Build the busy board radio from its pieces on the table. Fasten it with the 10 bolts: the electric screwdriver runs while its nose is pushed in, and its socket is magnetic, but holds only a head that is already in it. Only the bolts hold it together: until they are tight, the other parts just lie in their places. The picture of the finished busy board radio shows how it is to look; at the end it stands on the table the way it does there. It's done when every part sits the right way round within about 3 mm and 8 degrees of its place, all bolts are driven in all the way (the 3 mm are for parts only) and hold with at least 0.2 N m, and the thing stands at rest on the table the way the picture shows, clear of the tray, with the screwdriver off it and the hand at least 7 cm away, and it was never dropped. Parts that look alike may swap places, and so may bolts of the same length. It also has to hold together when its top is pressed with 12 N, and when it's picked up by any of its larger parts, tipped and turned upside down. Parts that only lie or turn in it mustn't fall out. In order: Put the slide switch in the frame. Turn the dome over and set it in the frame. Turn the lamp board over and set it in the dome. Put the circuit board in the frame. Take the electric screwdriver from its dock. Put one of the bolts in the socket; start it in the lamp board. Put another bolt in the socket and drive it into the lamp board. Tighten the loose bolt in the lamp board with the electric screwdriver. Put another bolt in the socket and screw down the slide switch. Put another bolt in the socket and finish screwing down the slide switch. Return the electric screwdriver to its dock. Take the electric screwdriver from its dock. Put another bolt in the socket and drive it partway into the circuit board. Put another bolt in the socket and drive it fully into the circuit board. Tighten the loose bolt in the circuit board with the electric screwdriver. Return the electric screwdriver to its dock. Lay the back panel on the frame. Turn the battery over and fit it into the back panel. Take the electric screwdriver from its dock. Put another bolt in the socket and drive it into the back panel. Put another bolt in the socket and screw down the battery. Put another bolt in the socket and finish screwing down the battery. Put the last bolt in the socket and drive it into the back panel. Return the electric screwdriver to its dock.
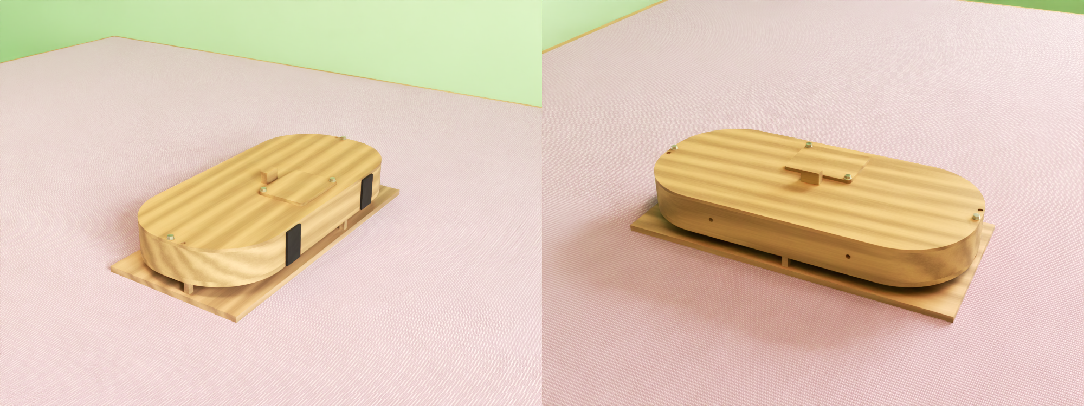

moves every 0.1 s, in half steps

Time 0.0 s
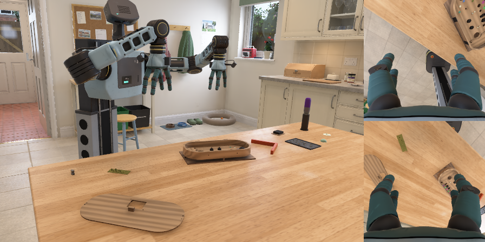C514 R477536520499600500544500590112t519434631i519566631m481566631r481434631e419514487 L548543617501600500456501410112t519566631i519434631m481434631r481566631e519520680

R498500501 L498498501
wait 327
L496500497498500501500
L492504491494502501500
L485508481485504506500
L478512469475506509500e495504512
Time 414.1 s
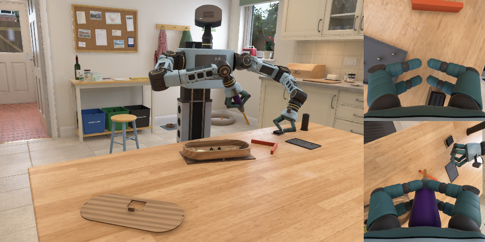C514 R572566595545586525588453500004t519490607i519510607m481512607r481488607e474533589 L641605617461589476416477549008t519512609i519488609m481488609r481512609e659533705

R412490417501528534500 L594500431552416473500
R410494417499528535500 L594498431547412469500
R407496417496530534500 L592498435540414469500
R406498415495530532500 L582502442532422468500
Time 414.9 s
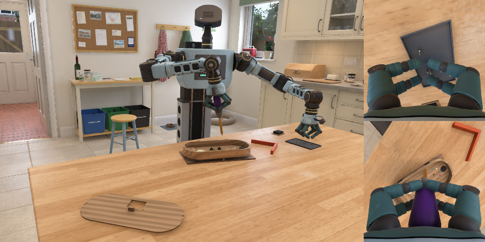C514 R542566566517598510594487468004t519490607i519510607m481512607r481488607e463524589 L667608600499600498406499467009t519512609i519488609m481488609r481512609e653545677

R405500416489532529500 L508514498
R409506420488530527500
R420512430489526522500 L498502501499500498500
R440522446492520518500t500509492
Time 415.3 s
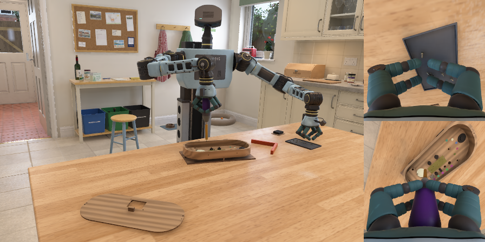C514 R528567553505600503589498455004t519490607i519510607m481512607r481488607e461521589 L668610600502600498406501466009t519512609i519488609m481488609r481512609e653546676

R459530463493514513500
R478536480e503504501
R491534491496504505500
R497526499
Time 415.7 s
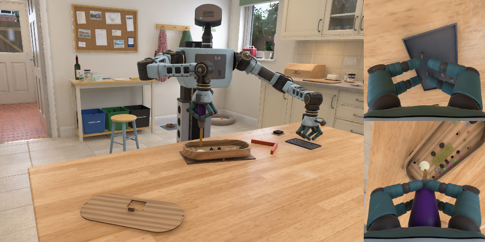C514 R523573548499600501586501449004t519490607i519510607m481512607r481488607e460522590 L668610600502600498406501466009t519512609i519488609m481488609r481512609e653545676

R499520503
hold
hold
hold
R498496501
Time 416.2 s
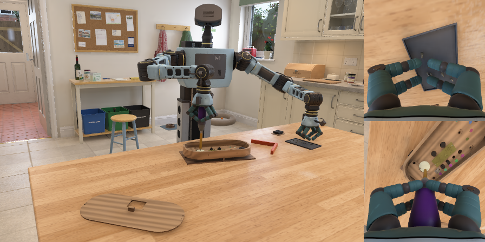C514 R523576548498600500586502449004t519490607i519510607m481512607r481488607e460523590 L668610600502600498406501466009t519512609i519488609m481488609r481512609e652545676

hold
hold
hold
Ri500488491
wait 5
R501496502
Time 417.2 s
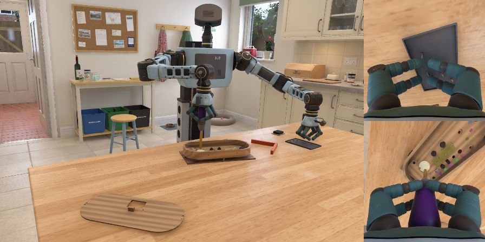C514 R523575548498600500586502449004t519490607i519510607m481512607r481488607e461523590 L668610600502600498406501466009t519512609i519488609m481488609r481512609e652545676

R503496498
R506496494
R509498491
R507500492
